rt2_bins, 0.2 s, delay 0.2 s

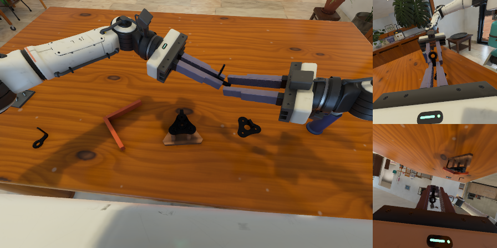R 452 -85 160, 35 90 -27, -94 33 -12, 28. L 466 -54 161, -31 -92 -26, -93 35 -14, 10. Base. Head 4 57. Camera 140 4 455, 54 4 -84, 6 -100 0

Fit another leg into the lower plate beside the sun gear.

0 121 111 133 128 128 128 199 131 135 129 128 128 128 255 128 128 128 128 128
